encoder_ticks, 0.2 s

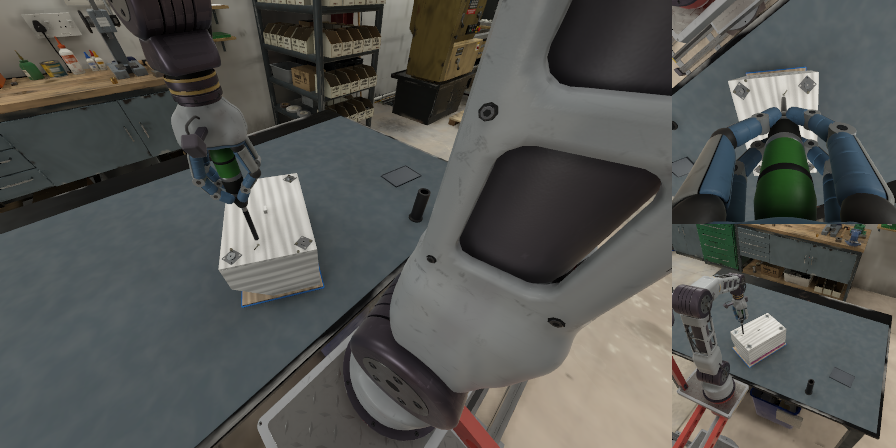R joints -10 -4 121 -1 64 -50, 659 58 314, 0 -1 -100, 49 87 -1, 4, tips 19 -10 145, 18 10 145, -18 12 145, -18 -11 145. Torso joints 353. Base. Camera 293 138 566, 53 -45 -72, -65 -76 0
1937,2002,3421,2037,2773,1474,4,19,-10,145,18,10,145,-18,12,145,-18,-11,145,353,0,0,2048

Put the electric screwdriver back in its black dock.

1940,2002,3408,2037,2786,1472,0,15,15,130,24,-26,120,-12,-26,119,-12,27,119,353,0,0,2048
